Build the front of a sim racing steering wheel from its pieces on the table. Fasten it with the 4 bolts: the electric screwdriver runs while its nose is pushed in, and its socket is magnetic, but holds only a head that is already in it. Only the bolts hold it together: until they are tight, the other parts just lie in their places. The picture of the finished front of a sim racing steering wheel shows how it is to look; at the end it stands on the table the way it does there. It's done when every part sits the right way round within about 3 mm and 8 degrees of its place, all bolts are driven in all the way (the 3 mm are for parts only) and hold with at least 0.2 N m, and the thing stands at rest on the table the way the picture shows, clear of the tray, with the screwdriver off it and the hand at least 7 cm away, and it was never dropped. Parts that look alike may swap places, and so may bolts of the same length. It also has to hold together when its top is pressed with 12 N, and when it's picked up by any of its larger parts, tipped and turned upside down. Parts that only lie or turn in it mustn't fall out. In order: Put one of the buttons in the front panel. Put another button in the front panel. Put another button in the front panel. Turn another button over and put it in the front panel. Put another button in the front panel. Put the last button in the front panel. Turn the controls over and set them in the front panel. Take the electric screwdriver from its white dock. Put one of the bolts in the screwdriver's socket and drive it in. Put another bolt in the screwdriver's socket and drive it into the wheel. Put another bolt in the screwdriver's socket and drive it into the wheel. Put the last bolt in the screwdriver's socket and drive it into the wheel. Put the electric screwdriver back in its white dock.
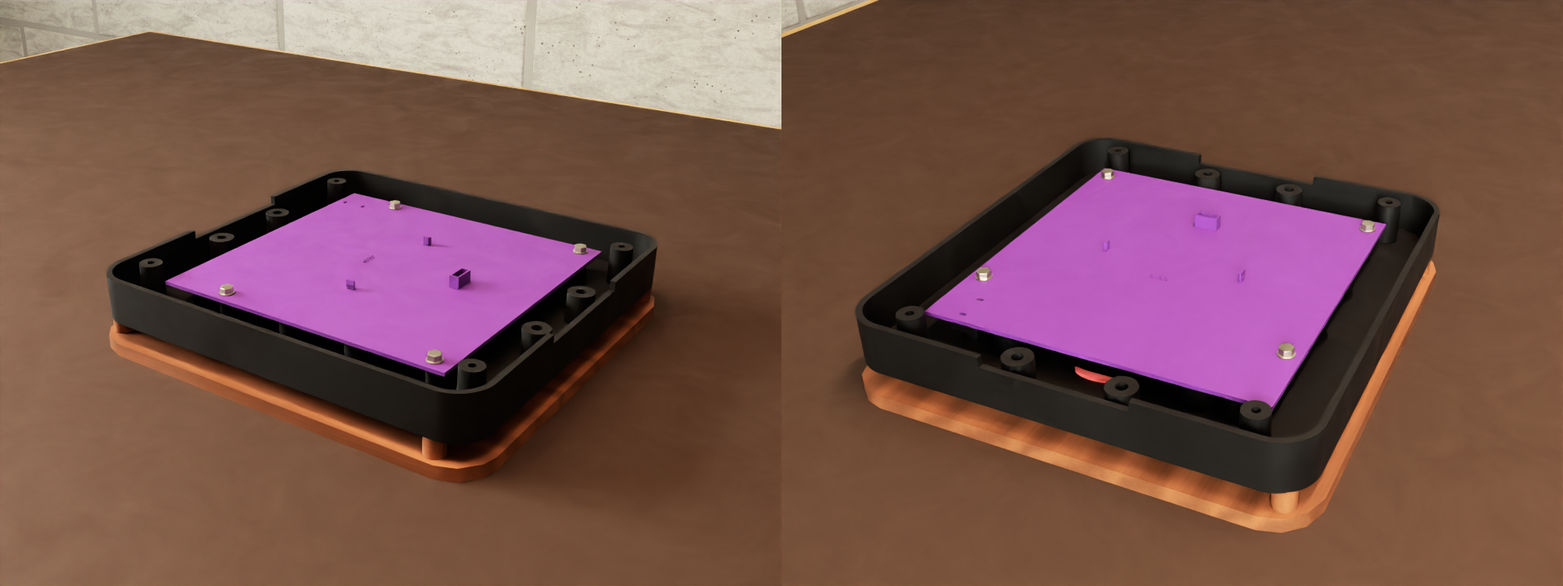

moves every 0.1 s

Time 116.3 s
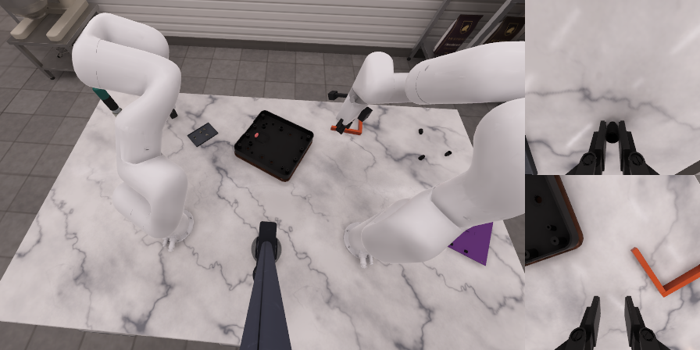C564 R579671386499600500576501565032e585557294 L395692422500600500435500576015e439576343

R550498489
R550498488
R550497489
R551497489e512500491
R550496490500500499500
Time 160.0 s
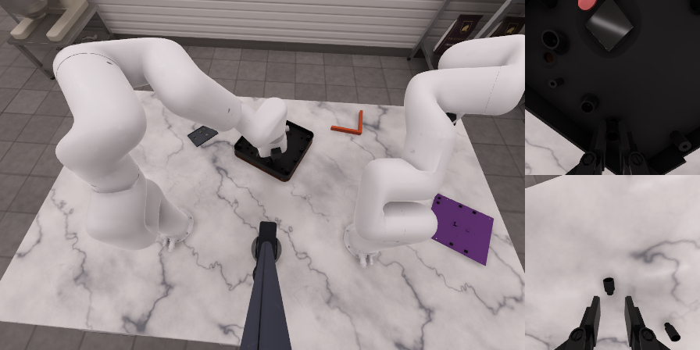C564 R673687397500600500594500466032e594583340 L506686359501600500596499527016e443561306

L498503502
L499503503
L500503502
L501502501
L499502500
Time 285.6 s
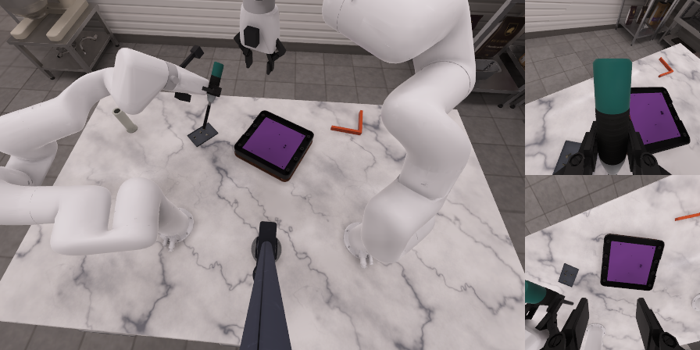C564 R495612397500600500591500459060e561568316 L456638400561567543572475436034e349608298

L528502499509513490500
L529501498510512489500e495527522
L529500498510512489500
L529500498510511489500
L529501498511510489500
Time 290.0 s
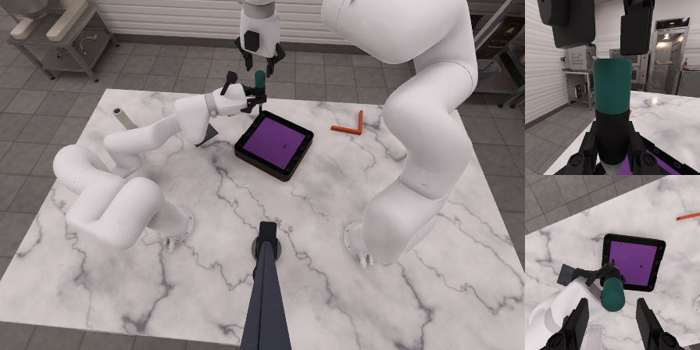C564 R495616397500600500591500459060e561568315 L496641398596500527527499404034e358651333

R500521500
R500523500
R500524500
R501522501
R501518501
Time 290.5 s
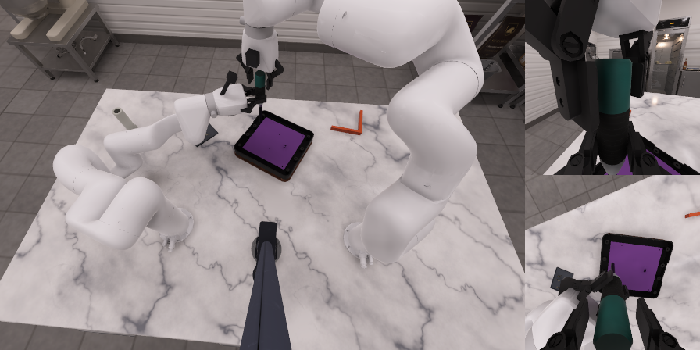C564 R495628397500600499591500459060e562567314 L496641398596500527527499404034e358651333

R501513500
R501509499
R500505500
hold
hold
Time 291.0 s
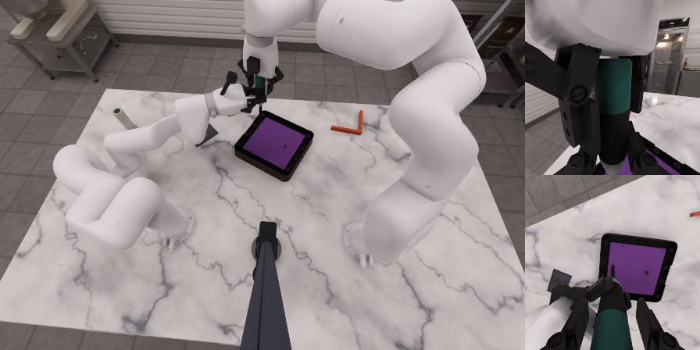C564 R496632397500600500591500458060e563567314 L496641398596500527527499404034e358651333

R500500500500500500460
R500500500500500500460
R500500500500500500460
R499500500500500500460
R499500500500500500460
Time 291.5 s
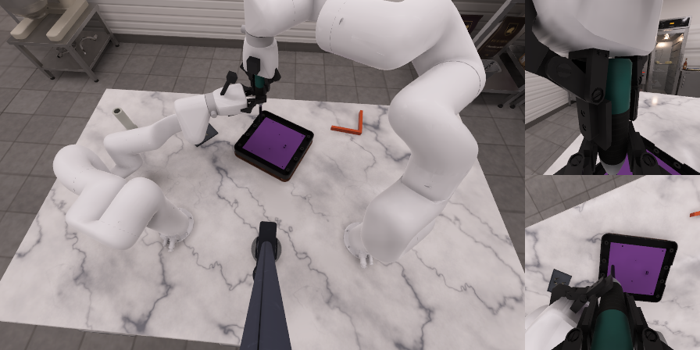C564 R495632397500600500591500458034e562567314 L496641398596500527527499404034e358651333

R500500500500500500463
hold
hold
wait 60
L500500500500500500526
hold
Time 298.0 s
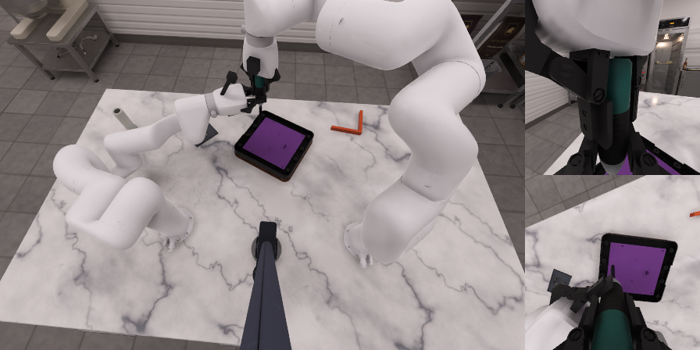C564 R495632397500600500591500458034e562567314 L496641398596500527527499404034e358651333

hold
hold
hold
hold
L499501500
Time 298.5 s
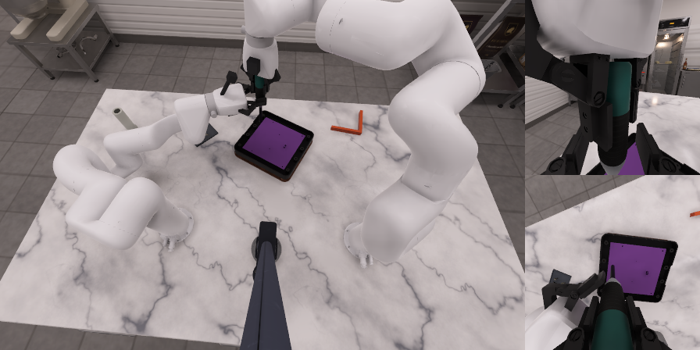C564 R496633397500600500591500458034e562567314 L496641398596500527527499404060e358651333

L496500499
L492500497
L485500496
L478500494e488512467
L470500493499500501500e485508458
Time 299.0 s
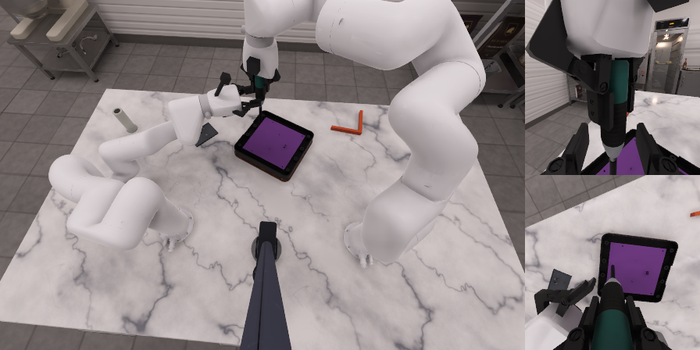C564 R496633397499600500591500458034e562567314 L490641396596500527527499404060e355654324

L466501491498500503460e484499454
L466503493497500506460e484485458
L469505493495500509460
L473509496493500512500
L478512498492500514460
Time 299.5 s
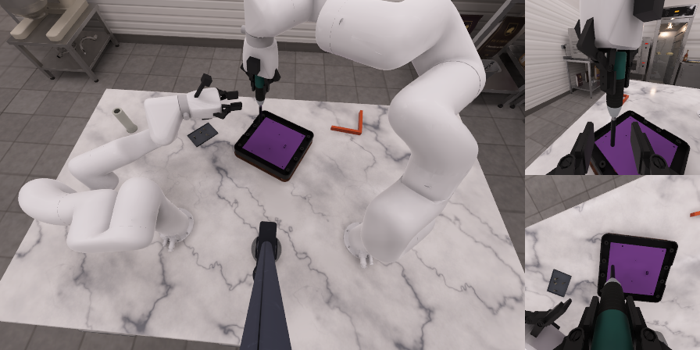C564 R495633397500600500591500458034e562567314 L474643392595514527528496404043e348647304

L477512500491499516467
L478512500491499516500
L479512500491499516500
L479513501492498516500
L480512501492498516500
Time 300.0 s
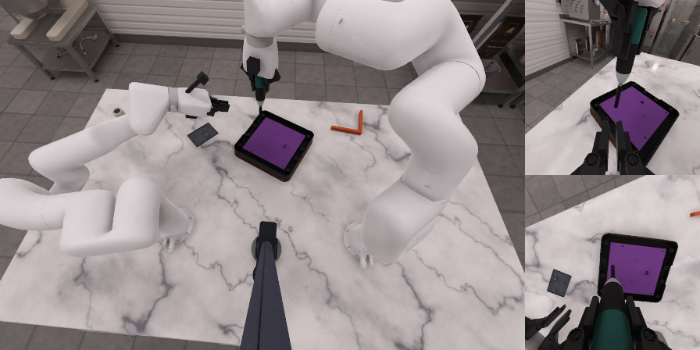C564 R495633397500600500591500458034e562567314 L462650392586545525533489406009e345628297

L480512501491498516500
L479512501491498516500
L479513501492498516500
L479512501492497516500
L479512500492497517500
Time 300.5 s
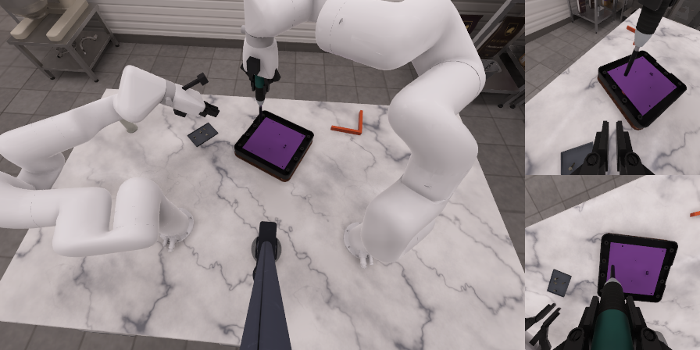C564 R496633397500600500591500458034e562567314 L452656392568570519541485410009e348612296

L478512500493497517500
L478512500493497517500e510473503
L478511500493496516500
L478512499493496517500
L478512499493496517500
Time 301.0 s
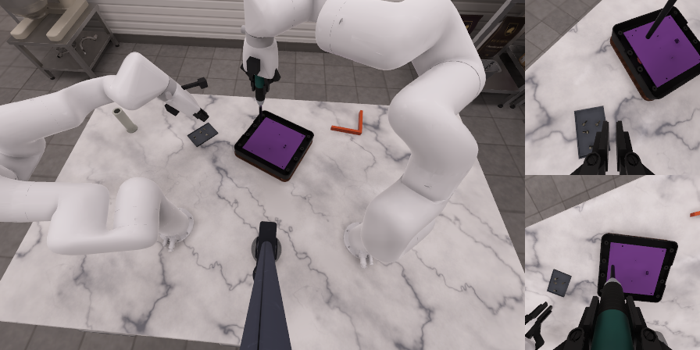C564 R496633397500600500591500458034e562567314 L440663392543589513551488415009e354596298

L479511499493496517500
L479510500494496517500
L479510500494496517500
L479512500495495516500e518479512
L480514500495496514500
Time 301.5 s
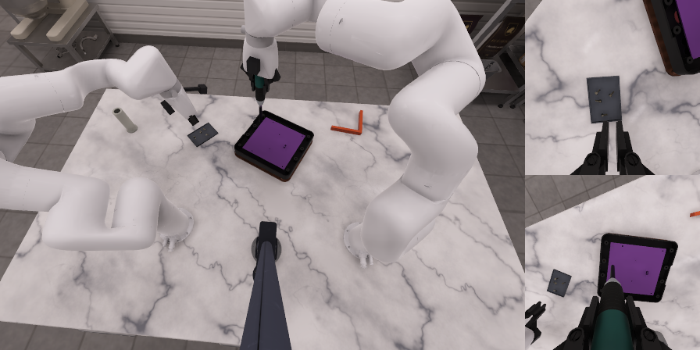C564 R497631397500600500591500458034e564565314 L430667392514599504560495420009e365581303

L484518499496497512500
L489519501498498509500
L494521499499499505500
L497519500500499502500
L499514500
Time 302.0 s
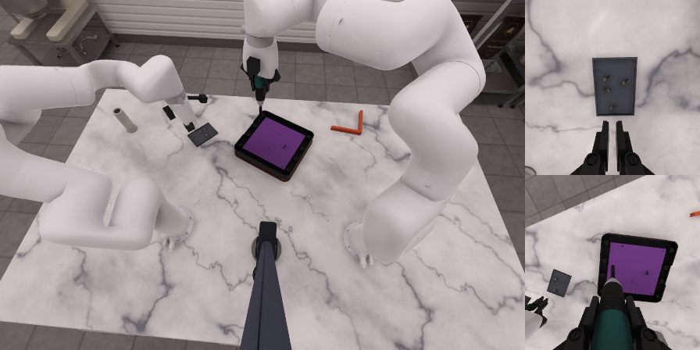C564 R496633397500600500591500458034e562567314 L423679392501600500564500423009e369578309

L501509500
hold
hold
hold
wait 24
L500500500500499500500
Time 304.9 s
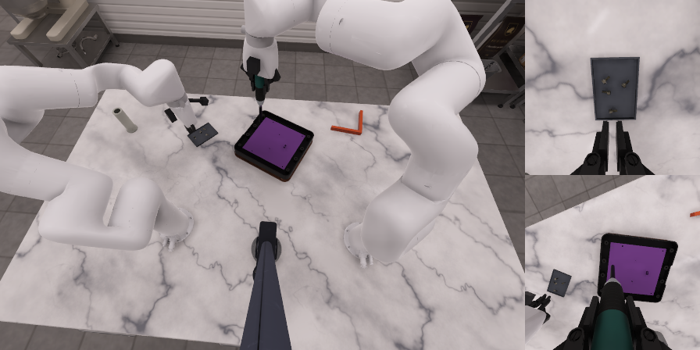C564 R495633397500600500591500458034e562567314 L423681392500600500563500423009e369578310

L501500501500498500500
L501501501500494500500
L502501502500490500500
L503502502500487500500e503498504
L504501503500484499500
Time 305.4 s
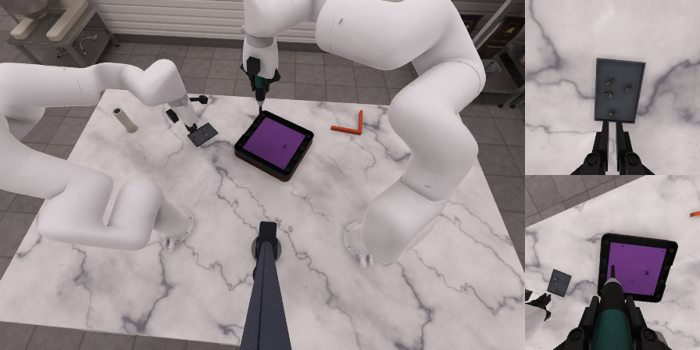C564 R497631397500600500591500458034e564565314 L425680393500600500573500432009e372575311

L503502502499482499500
L504502503499482499500
L504502502500482499500
L504501503500481499500
L504502503500481500500
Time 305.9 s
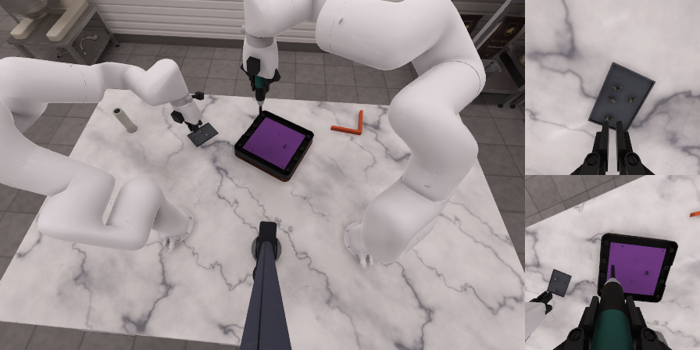C564 R495633397500600500591500458034e562567314 L426682394502600500592498460009e375575314

L504502503500482500500
L504501503500482499500
L503502503499482499500
L504502503499482499500e505498505
L505502503499482499500
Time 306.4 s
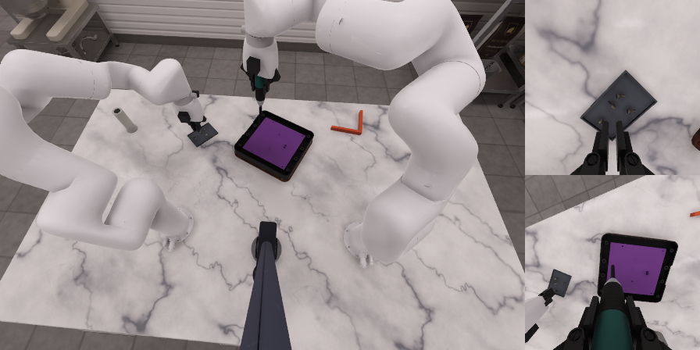C564 R497631397500600500591500458034e564565314 L430682396503600499600497493009e380570316

L502502503500482499500
L504502503500482500500
L503503502499482500500
L505501503499482499500
L503501503499481499500
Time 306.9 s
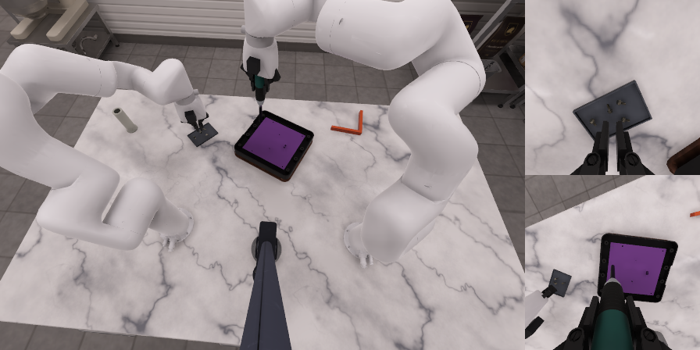C564 R495633397500600500591500458034e562567314 L430685397504600499596496526009e383570318

L504502504499482499500
L504502504499482500500
L503502503499482500500
L504501503500482499500
L503501503499482499500
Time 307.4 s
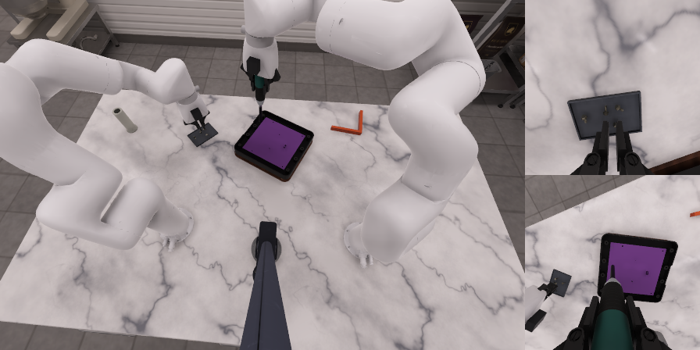C564 R495633397500600500591500458034e562567314 L432686399506600499582496557009e388568321

L504502502499482500500
L503502503499482500500
L504502503499482499500
L504502503499482499500
L504502502499482500500
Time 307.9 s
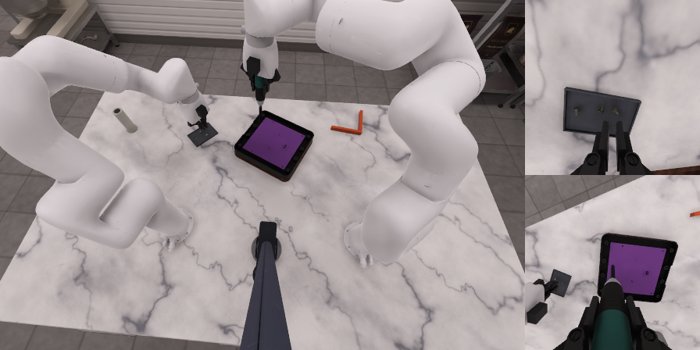C564 R495633397500600500591500458034e562567314 L434687401507600499559497581009e392567323

L504502503499481500500
L503502504499481499500
L503502503498482499500
L503502503498483500500
L503501502499486500500
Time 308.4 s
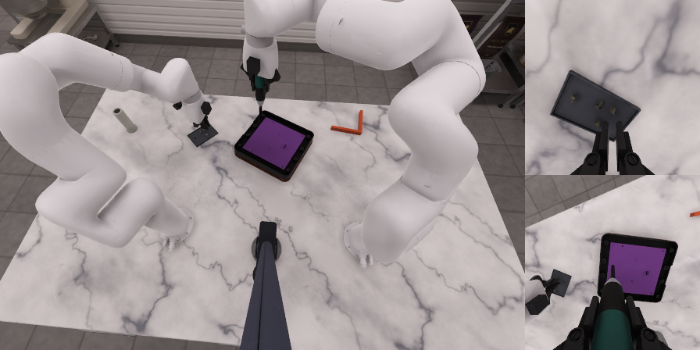C564 R496633397500600500591500458034e562567314 L436688402508600498528499596009e395567325

L502501501499489500500
L501501500499493500500
L501500501500496500500
hold
hold
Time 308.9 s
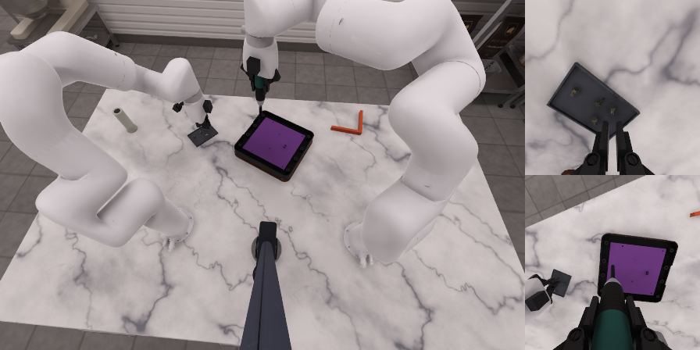C564 R495633397500600500591500458034e562567314 L436688403509600499516500599009e396567326

hold
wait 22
L500501500500500499500
L500503499500500498500
L500505499499500496500
L501505499499500496500
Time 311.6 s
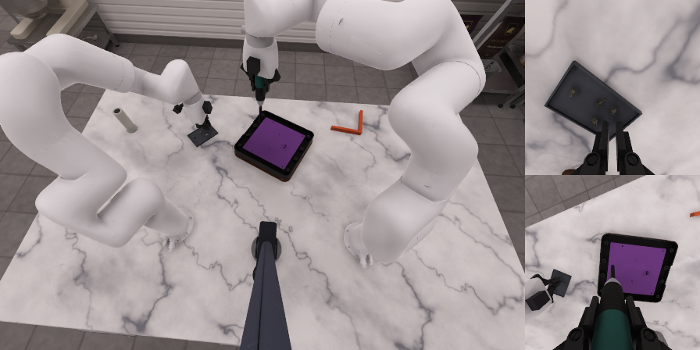C564 R495633397500600500591500458034e562567314 L437689403513599498516500599009e394568326

L500505500499500496500
L501505500500500497500
L499505500
L501504500
L501505500
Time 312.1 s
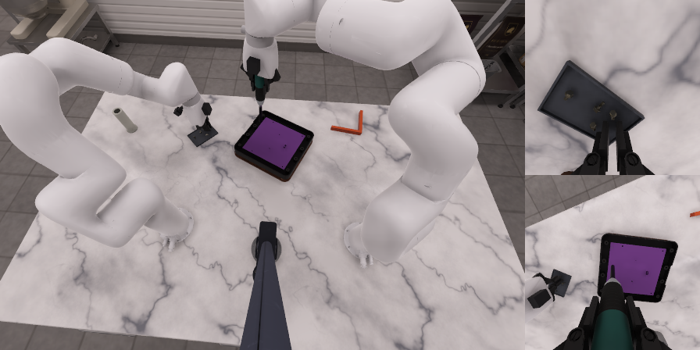C564 R495633397500600500591500458034e562567314 L437692403516599498516500599009e392570328

L499505501
L499504501
L500503500
hold
L500501500
L500501500500500500491
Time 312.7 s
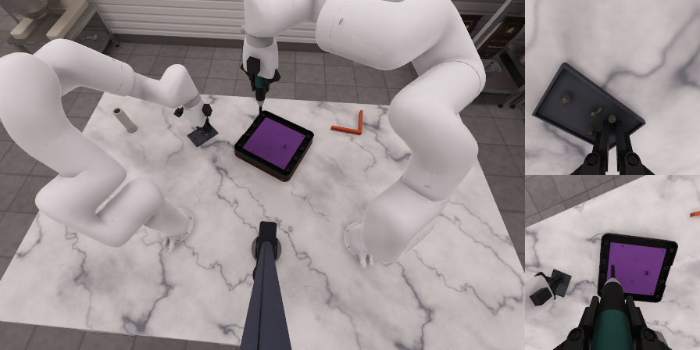C564 R496633397500600500591500458034e562567314 L437693403515599498516500599009e391571329

hold
R500500500 L500500500
hold
hold
hold
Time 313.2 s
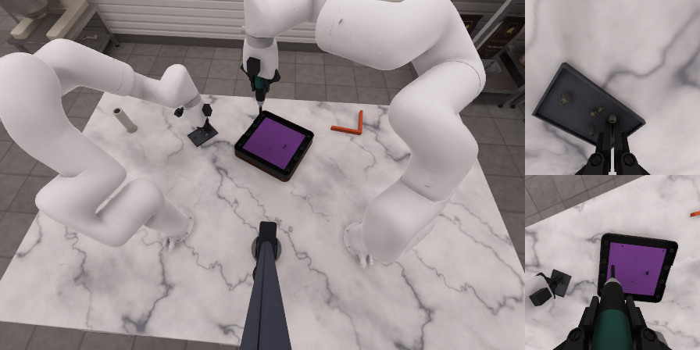C564 R496633397500600500591500458034e562567314 L437694403515599498516500599003e391571329

hold
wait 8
Le506497500
Le517492500
Le526489499
Le528490499
